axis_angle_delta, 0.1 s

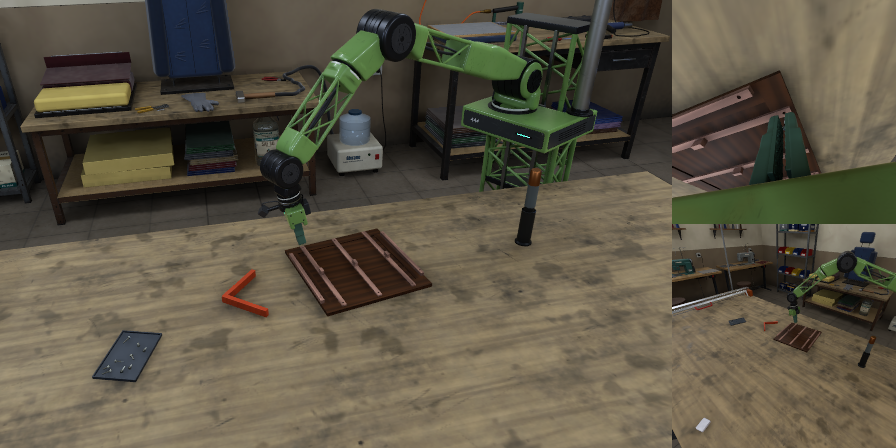R 1031 7 28, -17 8 -98, -39 -92 0, 6. Base. Camera 1822 1108 874, -55 -67 -50, -77 64 -1

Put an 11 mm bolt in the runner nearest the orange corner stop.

position: 0.2 -0.1 -0.4; rotation: 0.00 0.00 1.00 2.0; gripper: 0.0
